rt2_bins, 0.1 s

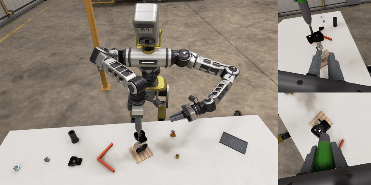R 518 -32 332, 1 -1 -100, 100 4 1, 30. L 424 143 238, 20 -91 -35, -93 -7 -36, 16. Base. Camera 1024 25 944, -75 -7 -65, -7 100 -3

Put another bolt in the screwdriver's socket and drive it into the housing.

0 128 128 128 128 128 128 253 128 128 128 128 128 128 219 128 128 128
